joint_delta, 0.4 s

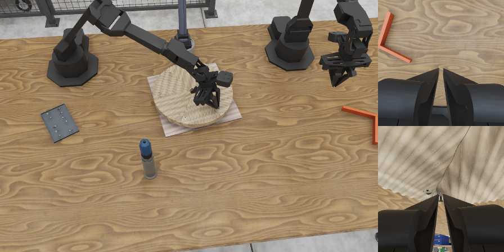R joints 63 40 67 -4 41 5, 357 91 819, 28 46 -84, -87 50 -2, 6. L joints 0 -7 103 0 78 0, 400 468 956, 9 0 -100, -1 -100 -1, 6. Camera 1031 -111 1744, -54 8 -84, 11 99 2

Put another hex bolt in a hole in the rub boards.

R500502500500498500494 L500500500500500500501
